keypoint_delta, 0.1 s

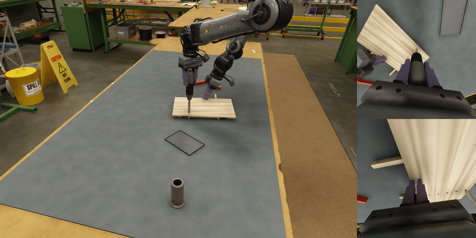R 152 590 1145, -38 93 2, -6 0 -100, 8. L 54 438 995, 0 100 -1, -86 0 -51, 34. Base. Camera 626, 0 54 84, 100 -1 0

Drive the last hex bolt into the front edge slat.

R501503501500500504499500495 L501503499507500505490500495
